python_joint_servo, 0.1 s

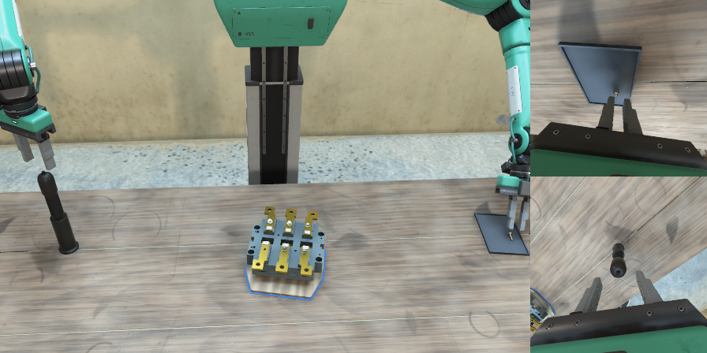R joints 59 93 -79 112 -97 71 -129, 407 -546 269, 0 0 -100, -50 -86 0, 58. L joints -23 69 -18 88 -95 18 154, 423 582 39, 53 -15 -83, 28 96 1, 15. Torso joints 798. Camera 1298 -93 864, -80 4 -60, 5 100 0
right.servo_j([1.026, 1.621, -1.379, 1.962, -1.687, 1.231, -2.249])
right.gripper.move(0.058)
left.servo_j([-0.395, 1.212, -0.309, 1.537, -1.654, 0.310, 2.680])
left.gripper.move(0.015)
torso.move(0.798)

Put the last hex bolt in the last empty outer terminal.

left.servo_j([-0.394, 1.210, -0.311, 1.538, -1.662, 0.310, 2.686])
